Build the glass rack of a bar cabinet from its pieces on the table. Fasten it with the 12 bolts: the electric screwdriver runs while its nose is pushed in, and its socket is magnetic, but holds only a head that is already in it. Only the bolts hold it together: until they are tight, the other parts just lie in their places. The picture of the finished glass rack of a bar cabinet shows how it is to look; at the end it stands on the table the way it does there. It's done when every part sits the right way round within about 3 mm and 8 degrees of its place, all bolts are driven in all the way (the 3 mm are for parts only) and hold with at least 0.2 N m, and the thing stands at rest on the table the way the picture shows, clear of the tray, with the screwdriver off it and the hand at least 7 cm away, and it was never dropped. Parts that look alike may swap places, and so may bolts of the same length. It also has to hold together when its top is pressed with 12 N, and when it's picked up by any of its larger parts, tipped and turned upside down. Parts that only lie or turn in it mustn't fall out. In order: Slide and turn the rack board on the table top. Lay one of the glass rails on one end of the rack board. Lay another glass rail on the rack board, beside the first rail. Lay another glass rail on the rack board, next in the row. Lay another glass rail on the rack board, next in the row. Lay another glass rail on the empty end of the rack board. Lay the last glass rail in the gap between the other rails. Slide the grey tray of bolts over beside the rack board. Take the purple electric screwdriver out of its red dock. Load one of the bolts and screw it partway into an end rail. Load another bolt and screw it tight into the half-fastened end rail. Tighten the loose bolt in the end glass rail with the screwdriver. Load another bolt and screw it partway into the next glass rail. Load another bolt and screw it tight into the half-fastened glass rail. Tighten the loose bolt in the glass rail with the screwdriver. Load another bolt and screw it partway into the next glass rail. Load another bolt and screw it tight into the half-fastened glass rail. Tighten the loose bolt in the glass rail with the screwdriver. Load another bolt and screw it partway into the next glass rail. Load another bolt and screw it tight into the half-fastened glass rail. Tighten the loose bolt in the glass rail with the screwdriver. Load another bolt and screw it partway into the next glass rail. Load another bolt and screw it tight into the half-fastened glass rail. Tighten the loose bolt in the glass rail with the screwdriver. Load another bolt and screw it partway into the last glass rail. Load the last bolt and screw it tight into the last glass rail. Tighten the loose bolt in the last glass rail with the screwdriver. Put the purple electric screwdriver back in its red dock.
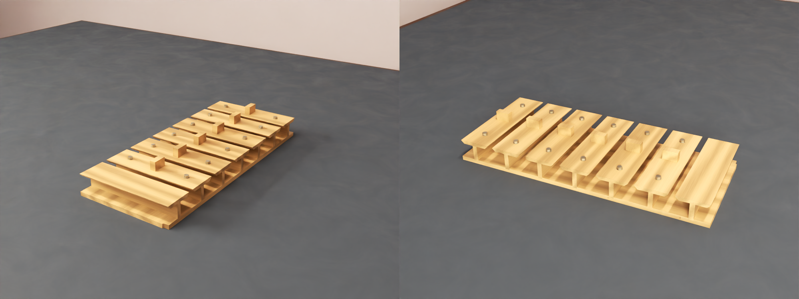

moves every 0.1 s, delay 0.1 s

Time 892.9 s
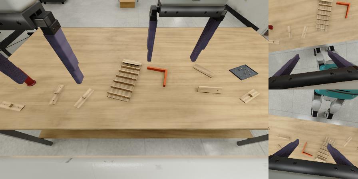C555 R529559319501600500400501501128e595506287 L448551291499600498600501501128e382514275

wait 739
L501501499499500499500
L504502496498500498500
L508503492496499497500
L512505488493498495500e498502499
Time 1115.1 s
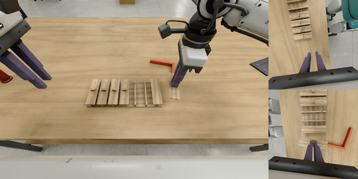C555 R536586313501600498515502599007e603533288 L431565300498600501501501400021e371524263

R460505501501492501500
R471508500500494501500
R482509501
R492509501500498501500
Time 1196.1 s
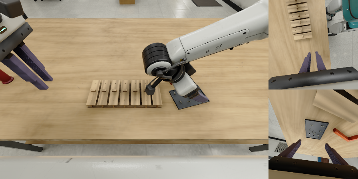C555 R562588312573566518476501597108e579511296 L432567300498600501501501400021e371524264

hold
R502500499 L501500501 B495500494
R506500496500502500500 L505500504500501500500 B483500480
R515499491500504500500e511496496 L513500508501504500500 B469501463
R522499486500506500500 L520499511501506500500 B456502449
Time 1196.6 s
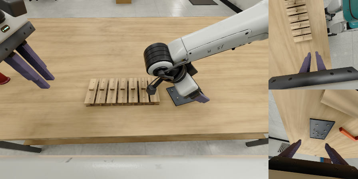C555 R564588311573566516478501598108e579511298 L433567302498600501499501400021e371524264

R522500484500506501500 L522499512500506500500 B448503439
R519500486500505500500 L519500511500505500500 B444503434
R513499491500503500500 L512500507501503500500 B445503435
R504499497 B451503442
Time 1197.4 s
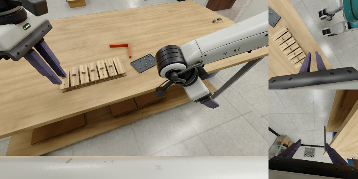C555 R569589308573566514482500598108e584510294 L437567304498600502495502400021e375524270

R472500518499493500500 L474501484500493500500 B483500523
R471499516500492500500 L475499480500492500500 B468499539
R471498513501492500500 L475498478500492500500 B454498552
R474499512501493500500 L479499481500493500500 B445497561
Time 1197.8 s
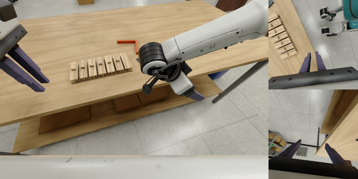C555 R557589315572567521471501596108e575511297 L427567297498600501507502400021e368526257

R479500509500494500500 L484499486500495500500 B442496565
R487500505500496500500 L490500491500497500500 B444496563
R497501502 L498500497 B451497556
R507501498500501501500 L505500504499501501500 B462499545
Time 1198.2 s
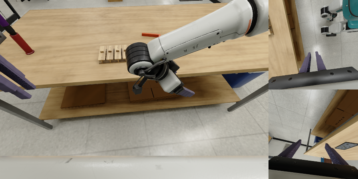C555 R551588318571566525466501594108e571512300 L422567293499600502512502401021e366527257

R515501495500503501500 L512500511499504501500 B476499529
R522501492500505500500 L518501516499506500500 B491500513
R523501490500506500500 L519501516499506500500e511493522 B508500511
R513501495 L510501510 B524500523
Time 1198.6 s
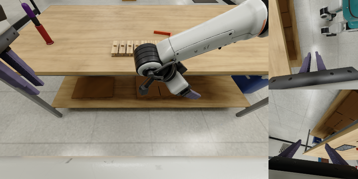C555 R557588315572566522471500596108e574511297 L427567297498600501505501400021e367526257

R497501504499500500500 L497500499500499500500 B537501540
R484500510499496500500 L487501490500495500500 B548503554
R480500511500495500500 L484501487500494500500 B555503562
R484500509500495500500 L488501489500496500500 B557503564
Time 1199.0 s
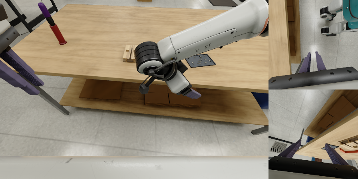C555 R554588317571567523468501595108e573511298 L425567295498600501509501400021e367526255

R491500505 L494500493500497500500 B553503561
R498500500e496497500 L498499498500499500500 B546503554
R505500496501501500500 L503500504500502500500 B536502542
R513499492501504500500 L510500509500504500500 B522501525
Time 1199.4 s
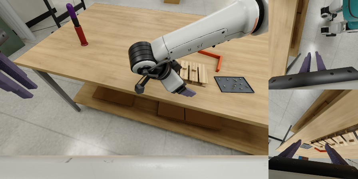C555 R552589318570567525466501594108e573511294 L423567293498600501511502401021e366526252

R520499488500506500500 L516500513500506500500 B509500507
R526499484500507500500 L521499516500507500500 B509500488
R528500483500508500500 L524499518500508500500 B522499471
R527502485500508500500 L524501521500508500500 B538499455
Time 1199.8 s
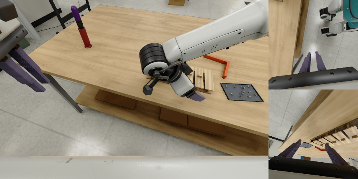C554 R562588313572567519475500597108e577511297 L431567300498600502502502400021e369525259

R524502486499507500500 L522501519500507500500 B550498444
R519500486499506500500 L518500514500506500500 B556497437
R513500489500505500500 L513500510500505500500 B557496435
R507501494 L508500505 B553497439
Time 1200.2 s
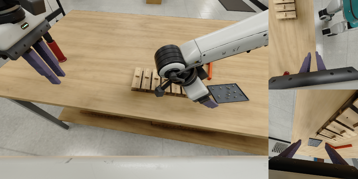C555 R571589306573567511485500599108e584510292 L439567306499600501492501400021e375524265

R501500500 L501500499501500500500 B545498448
R493499505500498499500 L493499494501497500500 B533499462
R486499510500496499500 L487499490501495500500 B518499478
R481499513500494500500 L482499486501494500500
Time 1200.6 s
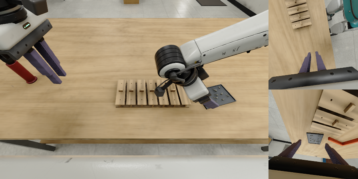C555 R569589307574566512483501599108e585511293 L438567305498600501494501400021e375524270

R480499512500494500500 L481499485501494500500
R484499509500495500500 L485499488500496500500
R491500506500497500500 L492500494499498500500
R497500503 L497500498
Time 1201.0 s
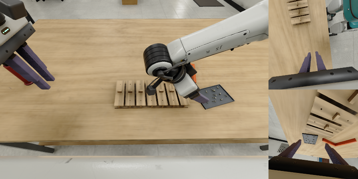C555 R563589312573566517477501597108e580511296 L432567301498600502500502400021e372525264

hold
hold
hold
hold
hold
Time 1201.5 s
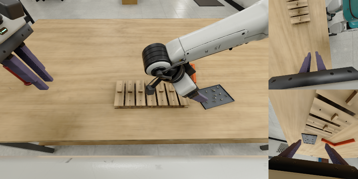C555 R562589312573566517476501597108e579511296 L431567300498600501501501400021e371525264

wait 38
L498499501500500500505
L493498503
L486496507500500500506
L478493512
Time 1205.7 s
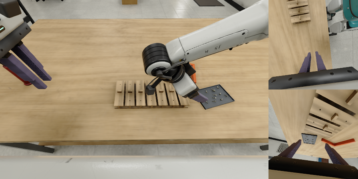C555 R562589312573566517476501597108e579511296 L429566301498600501500501400025e371525263

L471491517500500500506
L465489521e496497491
L461488523500499500506e497493491
L458487524
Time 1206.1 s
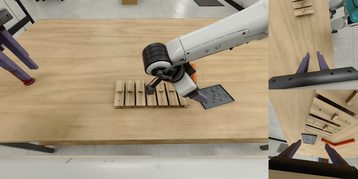C555 R562588312573566517476501597108e579510296 L416562309499600501501501400039e369524260

L457487524501500501507e499493497
L457487523
L457486522501500501506e502487500
L457487522e504485502
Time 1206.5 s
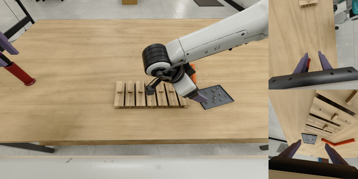C555 R562589312573566517476501597108e579511296 L395556321499600500501500400052e369521258

L457486523501500501506
L458488525e510486512
L461489524501500501505
L466488521
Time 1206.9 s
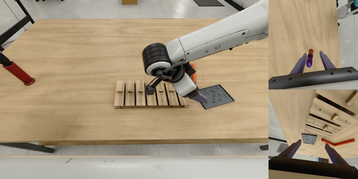C555 R562588312573566517476501597108e579511296 L379551330499600500501500400063e372516261

L474490517
L482494512
L490497508
L496499504
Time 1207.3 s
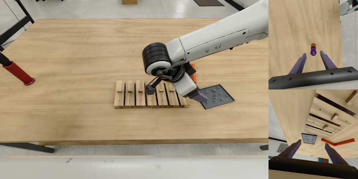C555 R562588312573566517476501597108e579511296 L368547336499600501501501400063e378511269

L499500501500499501504
hold
L500500501500500501500
L501500501500500501497
